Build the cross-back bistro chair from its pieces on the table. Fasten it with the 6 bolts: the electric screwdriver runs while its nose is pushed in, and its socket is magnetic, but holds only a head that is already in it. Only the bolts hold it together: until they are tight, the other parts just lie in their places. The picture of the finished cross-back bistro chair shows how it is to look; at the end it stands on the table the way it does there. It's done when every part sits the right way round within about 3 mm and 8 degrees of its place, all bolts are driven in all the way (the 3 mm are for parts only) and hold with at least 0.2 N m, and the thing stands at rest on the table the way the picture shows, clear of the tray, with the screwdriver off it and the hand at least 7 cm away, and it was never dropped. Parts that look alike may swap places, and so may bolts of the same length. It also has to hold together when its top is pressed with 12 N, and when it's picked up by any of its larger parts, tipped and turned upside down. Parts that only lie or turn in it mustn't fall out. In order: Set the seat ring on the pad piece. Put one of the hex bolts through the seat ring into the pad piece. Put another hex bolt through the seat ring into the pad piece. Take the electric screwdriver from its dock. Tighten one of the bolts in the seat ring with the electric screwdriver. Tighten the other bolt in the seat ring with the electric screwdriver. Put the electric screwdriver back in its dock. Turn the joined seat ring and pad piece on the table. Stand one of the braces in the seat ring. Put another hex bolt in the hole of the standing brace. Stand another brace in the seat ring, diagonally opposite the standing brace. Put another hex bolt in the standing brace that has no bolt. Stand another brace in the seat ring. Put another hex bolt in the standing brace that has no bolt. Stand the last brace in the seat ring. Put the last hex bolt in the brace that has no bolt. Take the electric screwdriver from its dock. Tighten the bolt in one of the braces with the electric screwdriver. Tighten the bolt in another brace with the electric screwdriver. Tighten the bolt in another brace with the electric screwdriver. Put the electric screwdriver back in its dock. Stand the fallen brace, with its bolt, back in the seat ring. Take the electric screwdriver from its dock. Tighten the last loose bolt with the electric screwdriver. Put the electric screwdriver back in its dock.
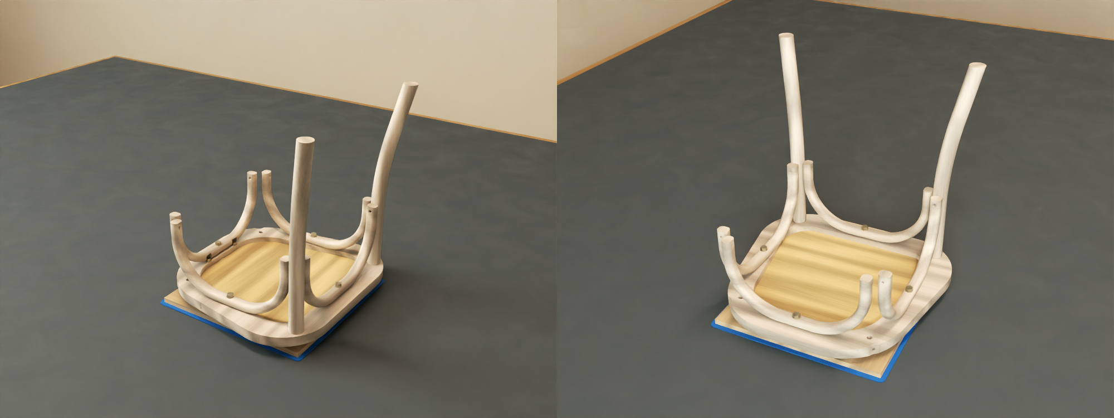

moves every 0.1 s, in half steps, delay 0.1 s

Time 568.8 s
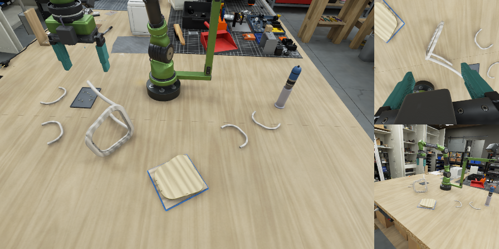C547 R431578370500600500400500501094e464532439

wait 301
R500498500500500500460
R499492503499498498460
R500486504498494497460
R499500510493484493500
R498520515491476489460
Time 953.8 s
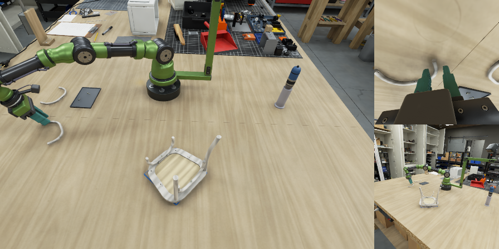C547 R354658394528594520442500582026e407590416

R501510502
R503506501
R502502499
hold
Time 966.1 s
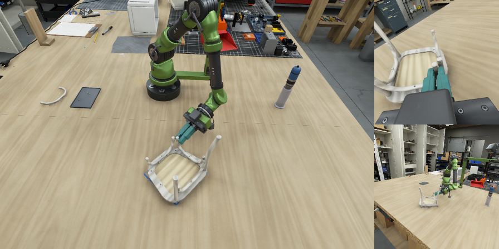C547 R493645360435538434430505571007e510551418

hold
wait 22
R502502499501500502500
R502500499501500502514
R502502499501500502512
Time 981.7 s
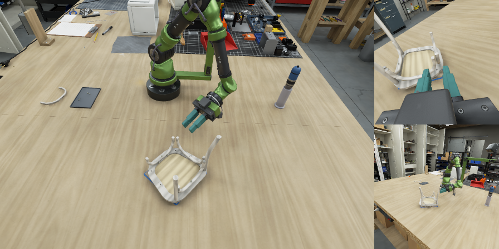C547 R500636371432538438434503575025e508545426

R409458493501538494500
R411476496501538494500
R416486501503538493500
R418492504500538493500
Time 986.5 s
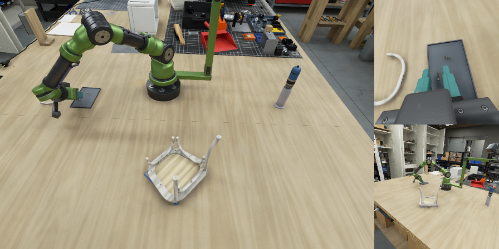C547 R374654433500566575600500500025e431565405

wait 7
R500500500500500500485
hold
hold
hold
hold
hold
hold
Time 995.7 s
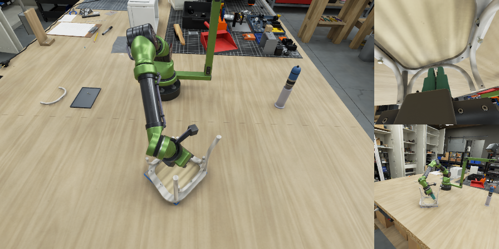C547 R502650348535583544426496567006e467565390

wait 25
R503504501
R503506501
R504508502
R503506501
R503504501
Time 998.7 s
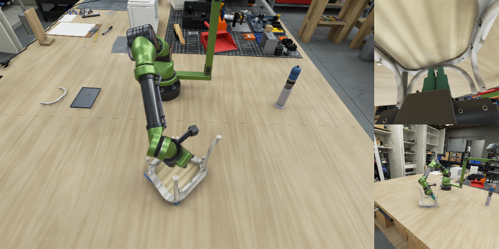C547 R503651349535583544426496567006e467566390

R502504499
hold
R500502500
R500504500
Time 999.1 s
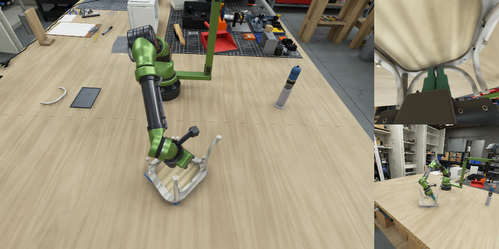C547 R503652348535583544426496567006e467566389

hold
R500504500
hold
R500506500
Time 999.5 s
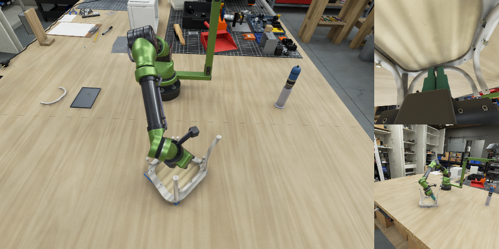C547 R503652348535583544426496567006e467566389

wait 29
R498504501
hold
R498504501500500500500
hold
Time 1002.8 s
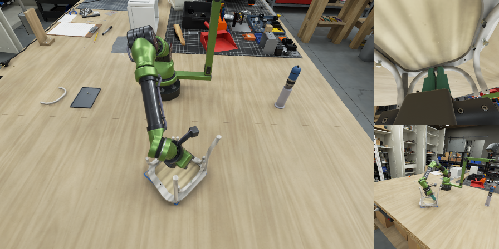C547 R503652348535583544426497567006e467566389

R498506501
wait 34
R496506500
hold
hold
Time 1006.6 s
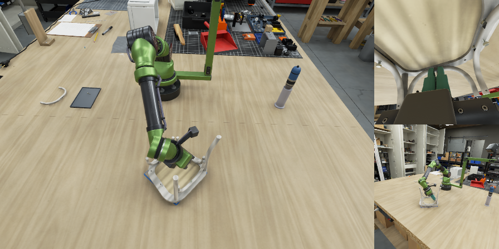C547 R503652348536582544426497567006e467566389

hold
R501500502
hold
hold
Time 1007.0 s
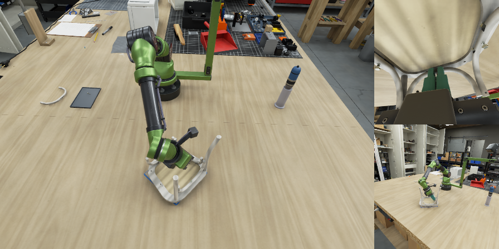C547 R502653349535583544426497567006e467566389

R502500499
hold
hold
hold
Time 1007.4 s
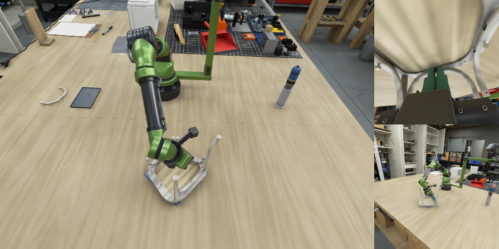C547 R503653349535583544426496567006e467567389

hold
hold
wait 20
R500502500
R500506500
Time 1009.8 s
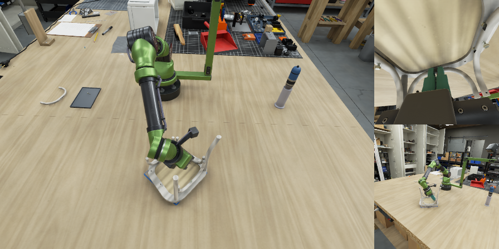C547 R503653349535583544426497567006e467567389

R502506499
R502506499
hold
R501504502
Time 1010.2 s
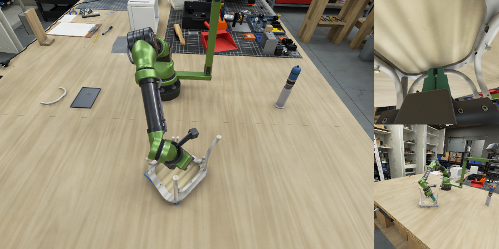C547 R503654348535583544425496567006e467567389

hold
hold
hold
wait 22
R503502501
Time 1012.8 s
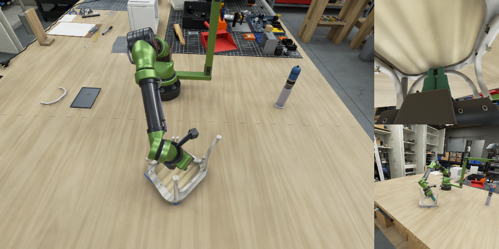C547 R503654348535583544426497567006e467567389

hold
R503500501500500500514
R503500501500500500505
hold
hold
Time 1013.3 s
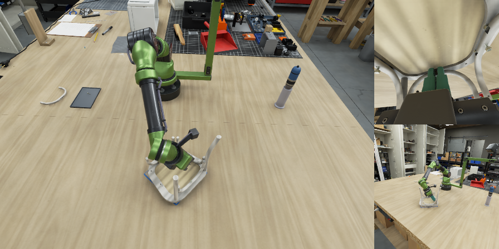C547 R503654348535583544425496566006e467567389

hold
R503502501
hold
hold
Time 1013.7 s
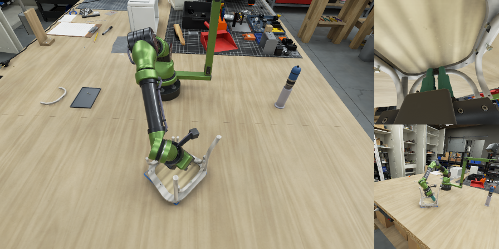C547 R503654348535583544425496567011e467567389

hold
hold
hold
hold
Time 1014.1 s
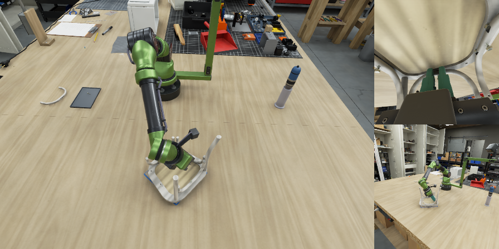C547 R503654348535583544426496567011e467567389

hold
hold
hold
hold
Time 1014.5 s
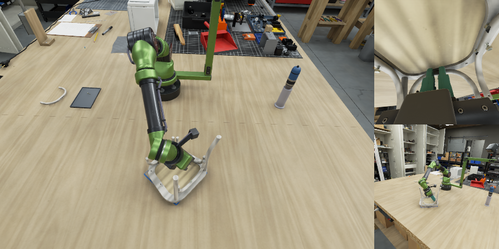C547 R503654348535583544426497567011e467567389

hold
hold
hold
hold
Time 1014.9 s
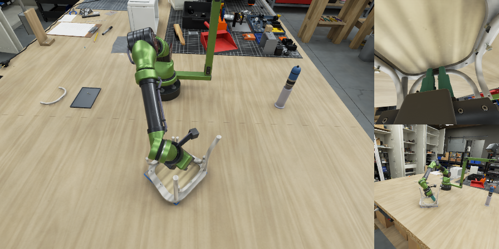C547 R503654348535583544426497567011e467567389

hold
hold
hold
hold
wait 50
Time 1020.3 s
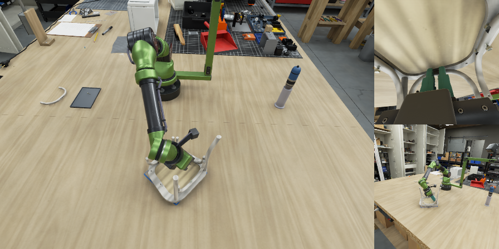C547 R503654348535583544426496567011e467567389

hold
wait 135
R499494498
R496478493
R489454486
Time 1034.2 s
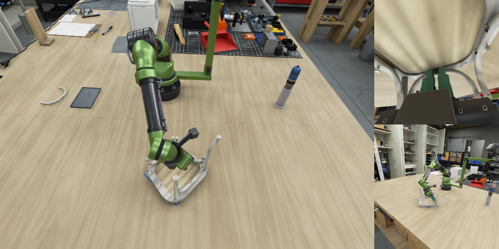C547 R503653348535583544425496567011e467567389

R480432479
R462428484497500499515
R437442501494498501500
R416466524492496503500
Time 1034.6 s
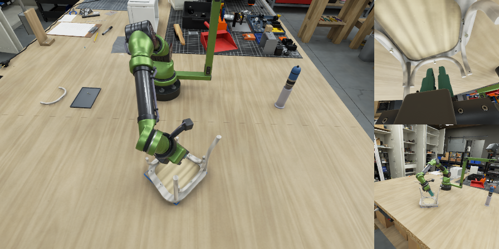C547 R496639345535584542425498567011e466563391

R409488542490494504500e457454548
R406502554490492504500
R405508556492492505500
R403508556493492507500
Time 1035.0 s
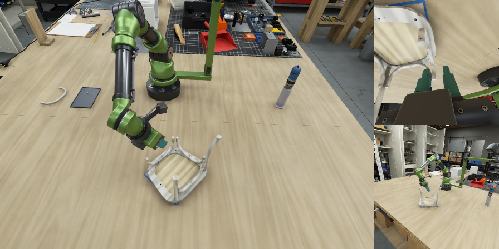C547 R476637355531587538422500563026e458553401

R403504553493490507500
R403504553494490506500
R402504554497490507500
R402504554497490507500
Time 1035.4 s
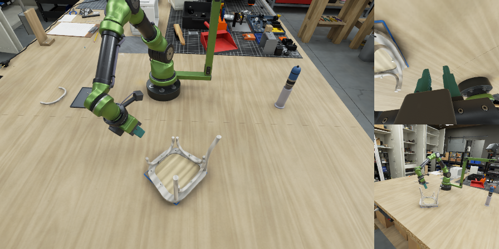C547 R455639366525591535418500558026e453546411

R403506553499490506500
R404506555501490506500
R407504555501490506500
R405504556503490505500
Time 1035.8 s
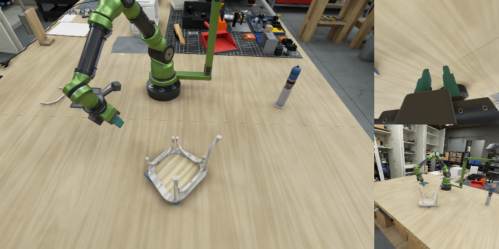C547 R434640378518592536414497551026e448544417

R402504558505492504500
R402506558507492503500
R403506560506490501500
R405506559507490500500
